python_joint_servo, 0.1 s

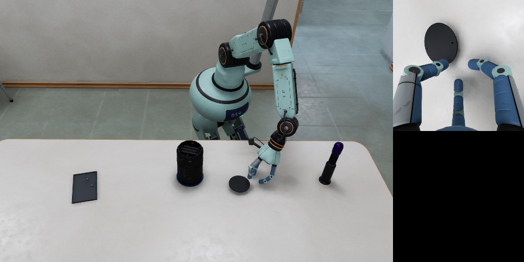R joints 13 35 103 -49 36 -55, 455 -233 33, -1 -49 -87, 11 87 -49, 40, tips 0 -28 147, 24 14 147, -25 14 147. Torso joints 205. Base. Camera 1109 -948 1109, -63 41 -66, 53 85 1
arm.servo_j([0.220, 0.612, 1.800, -0.856, 0.629, -0.952])
arm.gripper.move(0.040)
arm.move_thumb(0.000, -0.028, 0.147)
arm.move_index(0.024, 0.014, 0.147)
arm.move_middle(-0.025, 0.014, 0.147)
torso.move(0.205)
base.move(0.000, 0.000, 0.000)

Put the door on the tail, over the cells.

arm.servo_j([0.219, 0.625, 1.804, -0.887, 0.625, -0.988])
arm.gripper.move(0.041)
arm.move_index(0.025, 0.015, 0.147)
